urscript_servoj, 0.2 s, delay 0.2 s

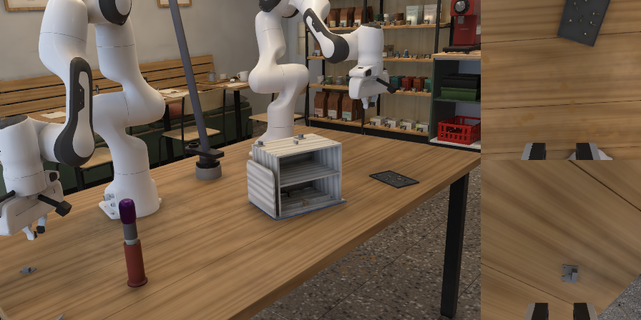R joints -17 4 -49 157 10 21 -106, 204 -725 866, 0 1 -100, 51 -86 0, 20. L joints 28 -29 -41 155 -25 51 -177, 431 439 1008, 0 0 -100, -7 -100 0, 24. Camera 1325 -1063 1343, -70 65 -30, 69 72 -6
servoj([-0.3029, 0.0722, -0.8573, 2.7440, 0.1729, 0.3583, -1.8572]) # right
rq_move(190) # right
servoj([0.4855, -0.5141, -0.7211, 2.7056, -0.4366, 0.8827, -3.0890]) # left
rq_move(178) # left

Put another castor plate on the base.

servoj([-0.5630, 0.3225, -0.5801, 2.6147, 0.6210, 0.3085, -2.1557]) # right
servoj([0.4859, -0.5137, -0.7215, 2.7050, -0.4358, 0.8837, -3.0893]) # left
